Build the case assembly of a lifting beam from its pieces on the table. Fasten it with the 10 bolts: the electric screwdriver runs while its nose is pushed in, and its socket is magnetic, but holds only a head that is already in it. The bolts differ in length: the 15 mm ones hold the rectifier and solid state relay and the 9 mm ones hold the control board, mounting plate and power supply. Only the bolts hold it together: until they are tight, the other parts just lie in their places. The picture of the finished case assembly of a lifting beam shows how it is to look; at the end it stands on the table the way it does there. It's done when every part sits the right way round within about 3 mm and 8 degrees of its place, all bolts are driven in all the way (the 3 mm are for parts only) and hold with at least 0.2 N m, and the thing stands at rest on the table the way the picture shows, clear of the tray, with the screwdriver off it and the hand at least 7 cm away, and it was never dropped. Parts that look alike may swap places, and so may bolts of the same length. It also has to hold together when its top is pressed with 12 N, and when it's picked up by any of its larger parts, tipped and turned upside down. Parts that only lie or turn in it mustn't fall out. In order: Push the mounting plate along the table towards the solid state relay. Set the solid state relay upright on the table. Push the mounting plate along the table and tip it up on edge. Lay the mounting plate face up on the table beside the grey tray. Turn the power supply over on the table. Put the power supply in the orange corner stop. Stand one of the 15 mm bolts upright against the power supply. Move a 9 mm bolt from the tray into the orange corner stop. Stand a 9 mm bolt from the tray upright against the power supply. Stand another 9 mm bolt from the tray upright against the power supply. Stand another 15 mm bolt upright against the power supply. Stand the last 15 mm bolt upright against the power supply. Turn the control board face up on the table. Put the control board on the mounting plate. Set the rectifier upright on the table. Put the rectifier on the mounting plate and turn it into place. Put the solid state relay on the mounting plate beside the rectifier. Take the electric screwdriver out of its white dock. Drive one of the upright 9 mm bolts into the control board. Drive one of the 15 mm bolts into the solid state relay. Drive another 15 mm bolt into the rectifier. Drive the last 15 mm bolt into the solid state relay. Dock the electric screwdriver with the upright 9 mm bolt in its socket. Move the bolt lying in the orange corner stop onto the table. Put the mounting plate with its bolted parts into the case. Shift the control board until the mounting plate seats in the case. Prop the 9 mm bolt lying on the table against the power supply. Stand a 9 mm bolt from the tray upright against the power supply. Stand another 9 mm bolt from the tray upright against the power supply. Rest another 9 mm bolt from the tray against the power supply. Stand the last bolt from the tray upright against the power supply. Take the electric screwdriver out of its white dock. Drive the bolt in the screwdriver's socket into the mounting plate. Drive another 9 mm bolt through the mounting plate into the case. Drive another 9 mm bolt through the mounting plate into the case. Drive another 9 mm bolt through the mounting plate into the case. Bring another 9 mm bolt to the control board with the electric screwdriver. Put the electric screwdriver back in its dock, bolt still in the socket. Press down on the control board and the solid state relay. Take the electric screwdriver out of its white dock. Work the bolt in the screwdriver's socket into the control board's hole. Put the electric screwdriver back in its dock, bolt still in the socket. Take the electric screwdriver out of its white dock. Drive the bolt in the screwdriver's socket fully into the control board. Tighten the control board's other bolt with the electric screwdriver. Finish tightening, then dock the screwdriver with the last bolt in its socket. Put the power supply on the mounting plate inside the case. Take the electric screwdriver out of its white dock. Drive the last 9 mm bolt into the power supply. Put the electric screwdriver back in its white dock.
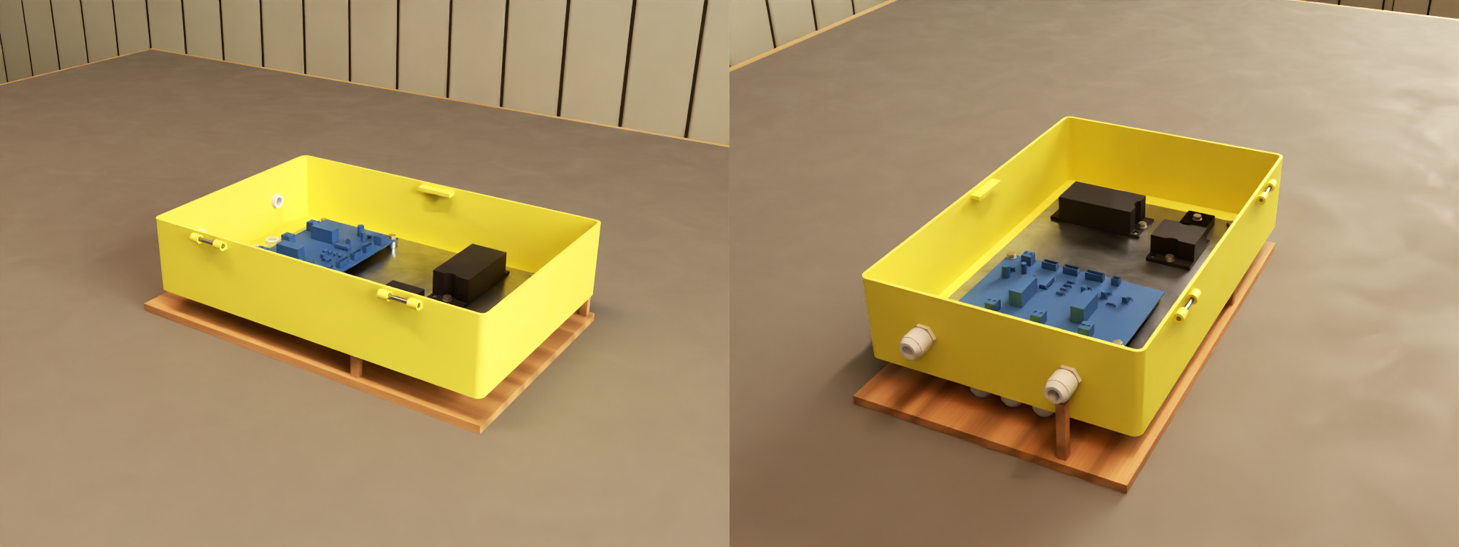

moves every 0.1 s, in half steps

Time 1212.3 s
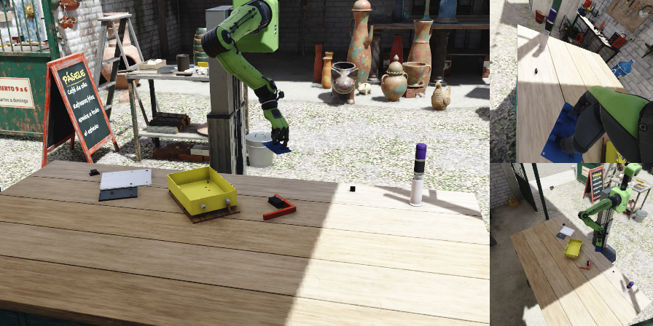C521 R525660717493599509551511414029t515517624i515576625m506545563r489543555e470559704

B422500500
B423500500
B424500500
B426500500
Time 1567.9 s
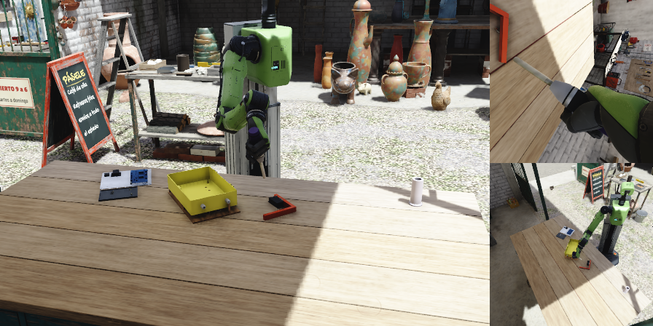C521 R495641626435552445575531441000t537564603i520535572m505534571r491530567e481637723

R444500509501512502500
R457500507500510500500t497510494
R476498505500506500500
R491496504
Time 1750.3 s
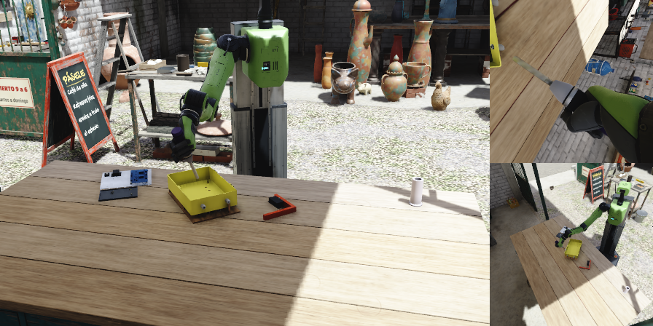C521 R440637622423550459560535429000t536565602i520535572m505534571r491529566e461625726

R484498508502504499500t498505497 B500500570
R476496509500504500500 B500500563
R468498511500506500500 B500500556
R461496512500508500500r498514486 B500500548
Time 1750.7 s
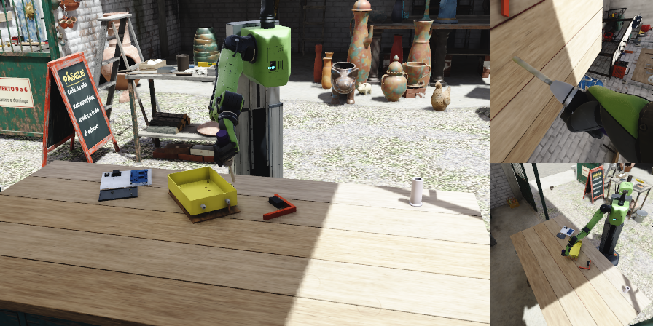C521 R470637613429549449569536438000t537565602i520535572m505534571r491529566e477625717

R455498512500510500500 B500500538
R448498511500512500500 B500500529
R443498511501512502500r499514487 B500500518
R442498512501512502500m500510484 B500500509
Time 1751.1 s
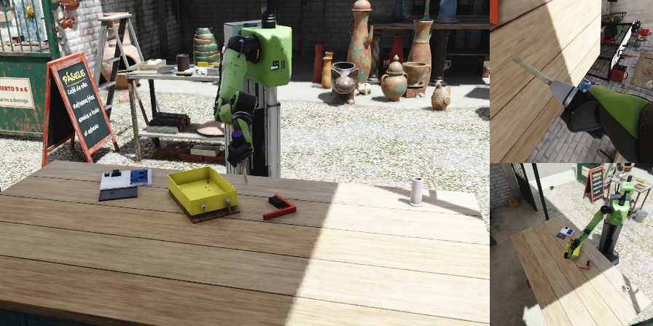C521 R481637611429548448570537439000t537565602i520535572m505534571r491530566e480626715

R443500511501512502500t497505497
R451498510500510500500
R469498508500508500500
R486498504
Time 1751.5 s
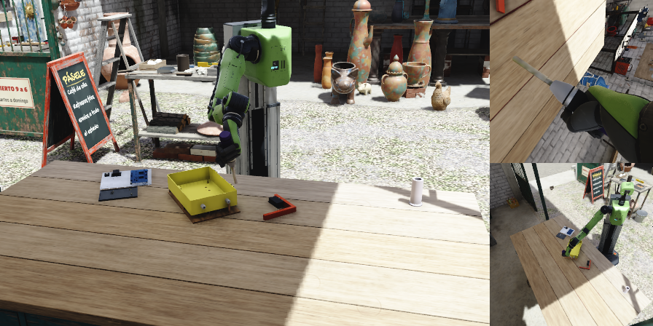C521 R471637613425546453565538434000t536565602i520535572m505534571r491530566e474626716

hold
R501496502
hold
hold
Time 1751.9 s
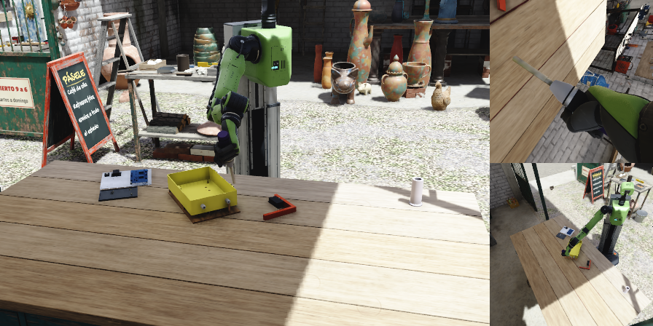C521 R470637613425546453564538433000t536565602i520535572m505534571r491530566e473626716

hold
R506498499
R501498502r498513487
hold
R501496502
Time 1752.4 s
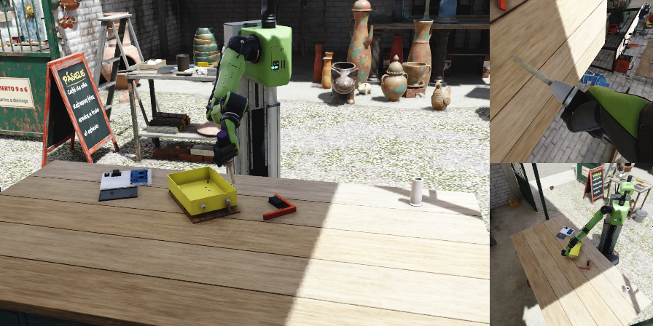C521 R470637613424546453564538433000t536565602i520535572m505534571r491530566e473626716

R512496501499498498500
R529496504496492502500
R546496509493484503500
R565492516489478505500
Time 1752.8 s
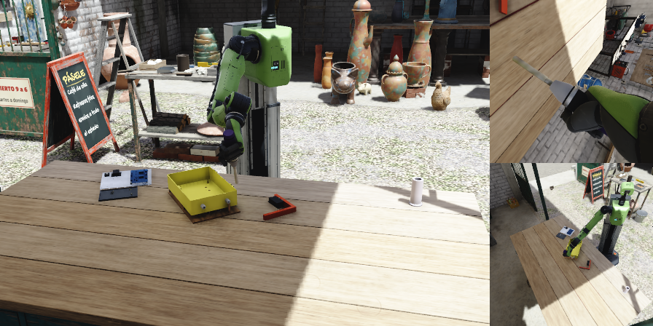C521 R476636614427542446568537437000t536565602i520535572m505534571r491530566e473628718

R577492523486474504500
R589496533486472502500t498504498
R594500544486470502500
R593504551485470501500
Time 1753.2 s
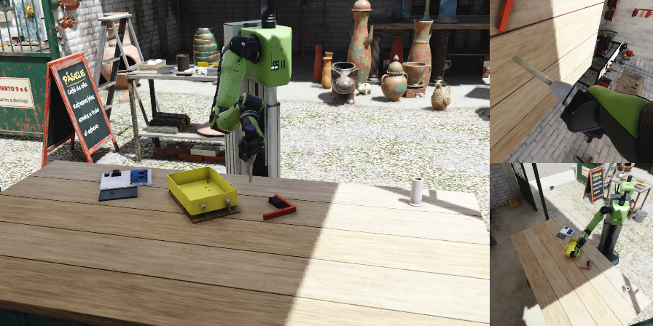C521 R494635621439533428579532448000t537565602i520535572m505534571r491530566e475637724

R587506558484470499500
R582510565486472498500
R577514570485472496500
R573520574484472494500
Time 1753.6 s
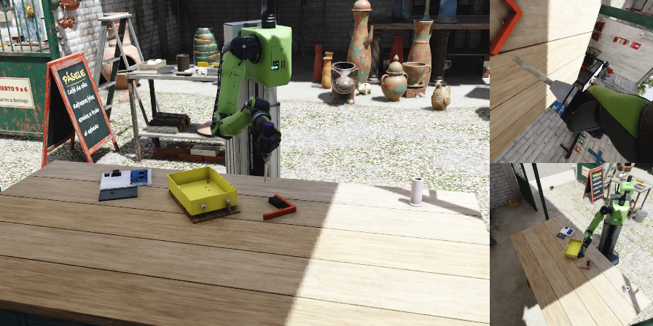C521 R510637634455524414588526461000t537565602i520535572m505534571r491530566e475647736

R567528577486472493500
R558536576486474493500
R552544573488476493500
R542548566489480492500m500511485
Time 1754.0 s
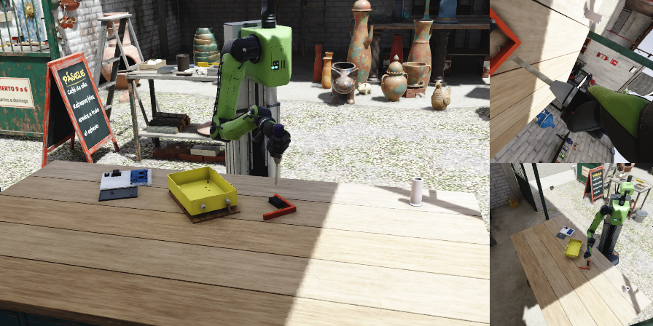C521 R521644648472517406595518475000t537565602i520535572m505534571r491530566e473656751

R533550555492484493500
R523552540495488494500
R515548526496492497500
R508540516499494498500t497505497r499514487
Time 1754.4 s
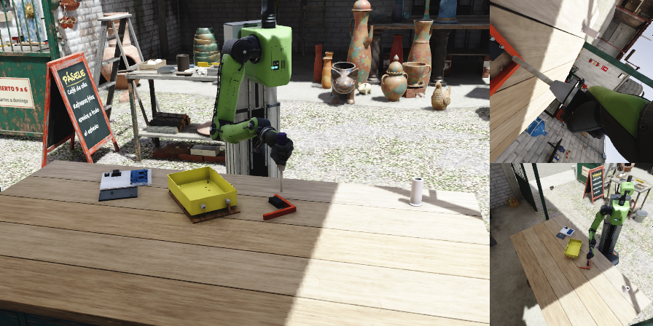C521 R525654655480513403597514482000t537565602i520535572m505534571r491530566e472659762

R505528511
R503522507
R503516505
hold
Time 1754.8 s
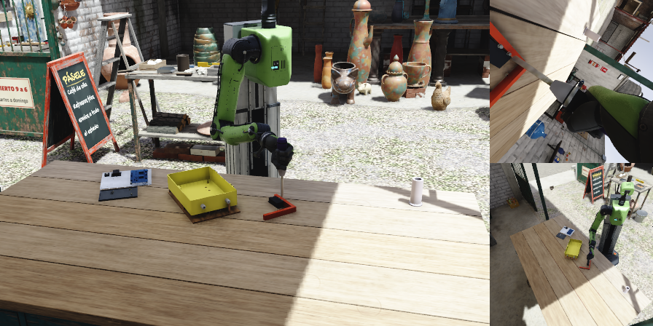C521 R526658655481513403598514483000t536565602i520535572m505534571r491530566e472660765

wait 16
Ri503508484
hold
hold
hold
hold
hold
hold
Rt498505498i502508484
hold
hold
hold
Rr498513487
hold
hold
Rt497505496
hold
hold
Rt498505497
hold
hold
hold
hold
hold
Rt497505498
hold
Rr499514487
hold
hold
hold
hold
hold
hold
hold
Rt498505497
hold
hold
hold
hold
hold
hold
hold
hold
hold
hold
Rr498514487
hold
R501502506500498500500
R501504506499498498500
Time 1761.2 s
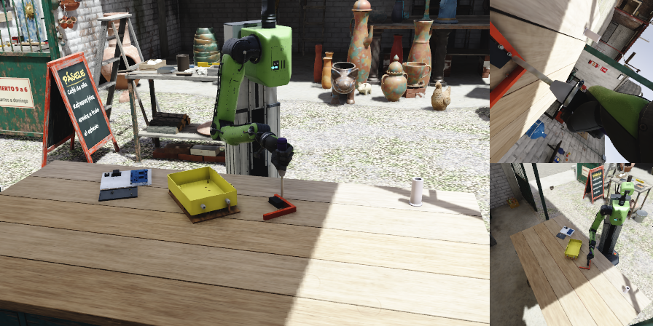C521 R526658655481513403598514483000t537565602i520535572m505534571r491530566e472660765

R501504506499498498500
R500500504
R500502504t497506497
R500506504
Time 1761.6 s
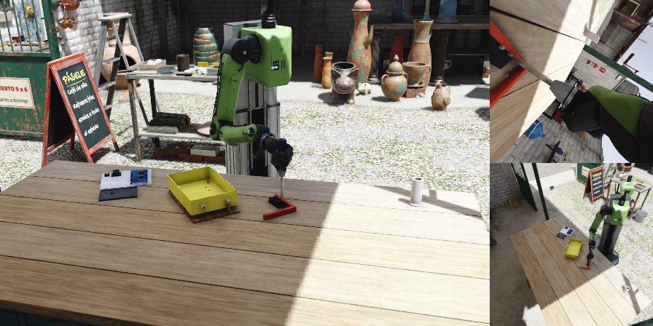C521 R526659656482512402598513483000t537565602i520535572m505534571r491530566e471660766

R502508504
R502506504
R502504504
Rt497506496
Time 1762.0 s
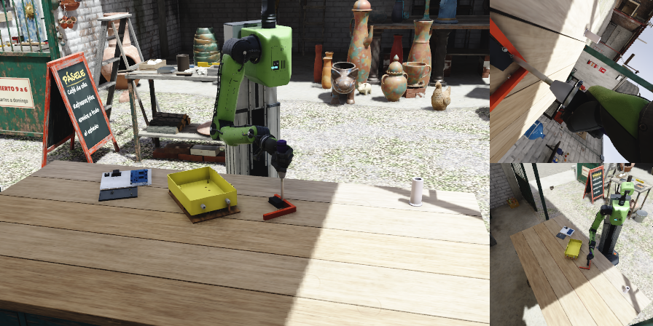C521 R526660656482512402598513484000t537565602i520535572m505534571r491530566e472660766

hold
hold
Rm501510485
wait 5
Rt498505497
Rm500510485
R500500504
R502502504
R501502502
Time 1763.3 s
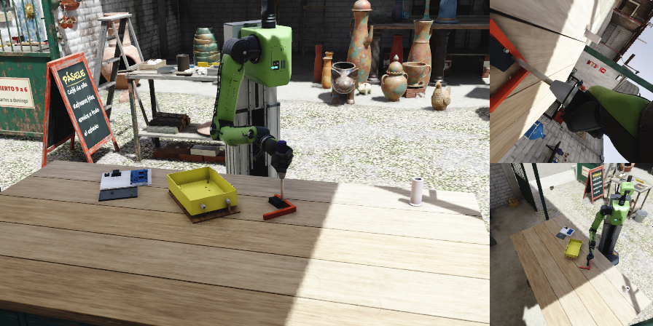C521 R526661656482512402598513484000t537565602i520535572m506534571r491530566e472660766

R500502500
R499502498
hold
R500504500m500510485
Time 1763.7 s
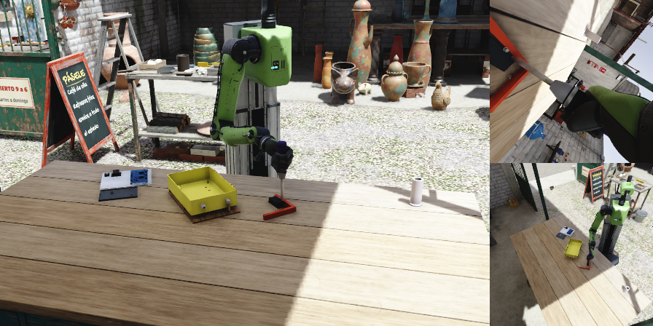C521 R526661655482512402598513483000t537565602i520535572m506534571r491530566e472660766

hold
R499506498
R499506498
R499506498r499514487
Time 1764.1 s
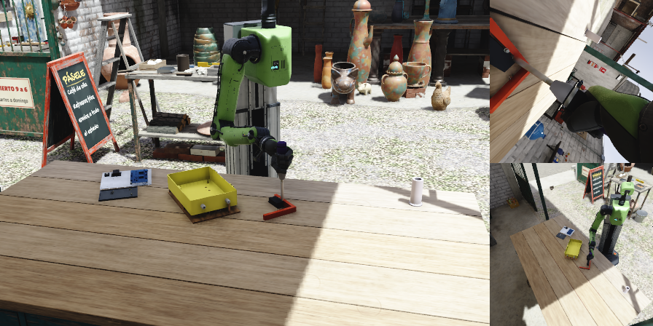C521 R526661655482512402598513483000t537565602i520535572m506534571r491530566e472660766

R499506498
hold
Rt497504498
R500504500
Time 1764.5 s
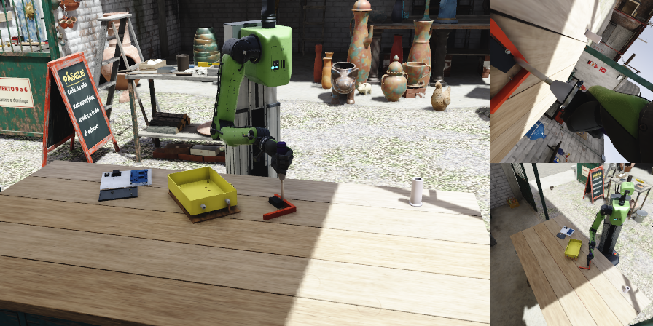C521 R526662656482512402598513483000t536565602i520535572m506534571r491530566e472661766

R501500502
R502498504
R502496504
R504494503
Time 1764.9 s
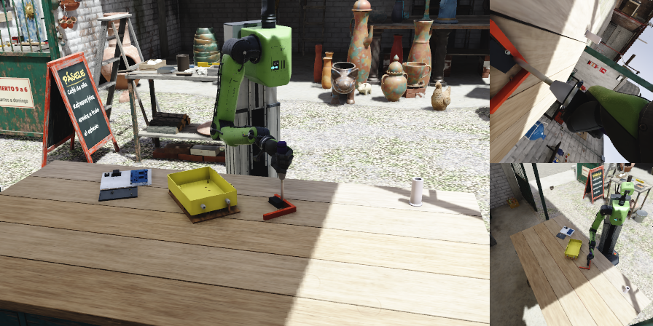C521 R526662656482512402598513484000t536565602i520535572m506534571r491530566e472661767

R503488501
R501478502
R501470502m499510485
R502470504
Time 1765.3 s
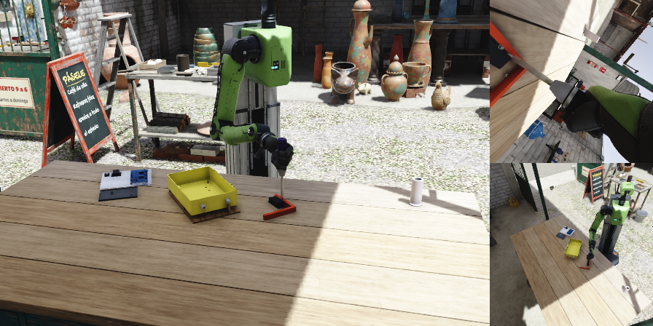C521 R526657656482512402598513483000t536565602i520535572m505534571r491530566e472660766

R501472502502502499500
R499484503
hold
Rm500510485
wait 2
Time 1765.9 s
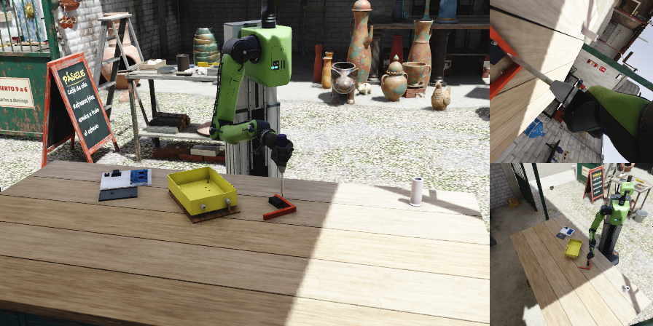C521 R526655656481512403598513483000t536565602i520535572m505534571r491530566e471660764

hold
R502498504t498505497
hold
hold
Rm501510485
hold
hold
hold
hold
hold
Rr498513487
hold
Rm500510485
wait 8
Rm499510485
hold
hold
Rt497505497
hold
hold
Rm500510485
hold
hold
hold
hold
Rm501511485
hold
Rr499514487
hold
hold
hold
Rt498506497
hold
hold
Rm500510485
hold
hold
hold
hold
hold
Rm499510485
hold
hold
hold
Rt497505497
hold
hold
Rm500510485
hold
hold
hold
hold
hold
Rm501510485
hold
hold
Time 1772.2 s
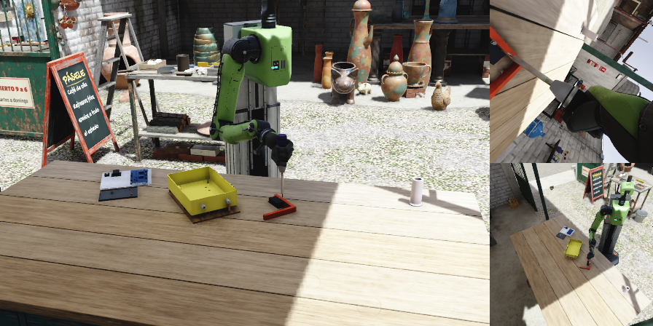C521 R526655656481512403598513483000t536565602i520535572m506534571r491530566e471660764

hold
hold
hold
hold
Rm500510485
Rr498513486
hold
hold
hold
hold
hold
Rr498514487
hold
Rm499510485
hold
hold
hold
Rr499514487
hold
Rm500510485
hold
hold
Rt498505497
hold
Rm501510485
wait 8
Rm500510485
R502498504
R502490504
R502478504
